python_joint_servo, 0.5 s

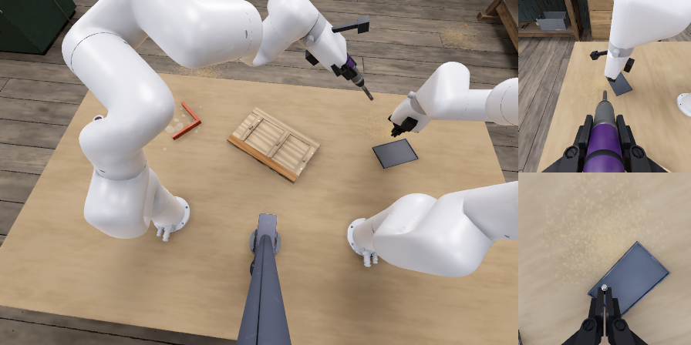R joints 52 -13 -68 148 -24 34 29, 435 -430 96, 7 -4 -100, -44 -90 0, 2. L joints 81 18 -44 101 72 50 -91, 473 -180 311, 0 -78 -63, -100 0 0, 29. Camera -100 7 785, 41 5 -91, 12 -99 0
right.servo_j([0.908, -0.231, -1.192, 2.582, -0.419, 0.599, 0.509])
right.gripper.move(0.002)
left.servo_j([1.411, 0.312, -0.771, 1.770, 1.254, 0.880, -1.581])
left.gripper.move(0.029)

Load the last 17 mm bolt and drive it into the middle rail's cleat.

right.servo_j([0.995, -0.376, -1.357, 2.614, -0.591, 0.461, -0.001])
right.gripper.move(0.000)
left.servo_j([1.410, 0.310, -0.771, 1.771, 1.255, 0.880, -1.582])
left.gripper.move(0.000)
